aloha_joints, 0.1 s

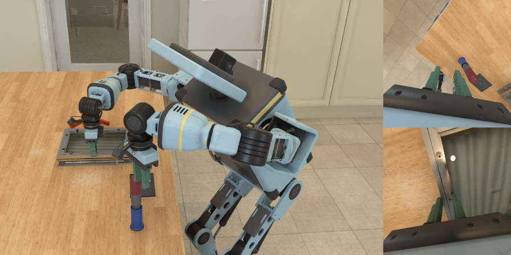R joints 107 78 -80 113 -95 87 66, 443 -417 59, 1 0 -100, -51 -86 0, 23. L joints 152 25 -103 85 -64 93 57, 540 122 271, 0 1 -100, 0 -100 -1, 34. Torso joints 330. Base. Camera 1094 1048 1043, -54 -69 -48, -80 60 4
[2.647, 0.428, -1.795, 1.475, -1.112, 1.625, 0.997, 0.31, 1.876, 1.357, -1.388, 1.978, -1.651, 1.525, 1.157, 0.21, 0.330, 0.000, 0.000, 0.000]

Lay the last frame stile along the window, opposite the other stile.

[2.647, 0.427, -1.796, 1.475, -1.113, 1.625, 0.998, 0.31, 1.872, 1.366, -1.388, 1.984, -1.656, 1.519, 1.155, 0.00, 0.330, 0.000, 0.000, 0.000]
